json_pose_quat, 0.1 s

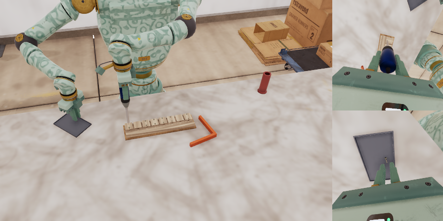R 373 -356 795, 0 1 -100, -77 63 1, 13. L 486 -130 986, -1 -2 -100, -100 -1 1, 37. Base. Camera 1365 -165 1711, -71 16 -69, 22 98 0
{"right": {"position": [0.373, -0.356, 0.795], "rotation": [0.001, -0.427, 0.904, 0.005], "gripper": 0.013}, "left": {"position": [0.486, -0.130, 0.986], "rotation": [0.011, 0.710, -0.705, 0.007], "gripper": 0.037}, "base": [0.000, 0.000, 0.000]}

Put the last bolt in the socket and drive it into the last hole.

{"right": {"position": [0.372, -0.360, 0.785], "rotation": [0.001, -0.400, 0.917, 0.005]}, "left": {"position": [0.486, -0.130, 0.987], "gripper": 0.027}}
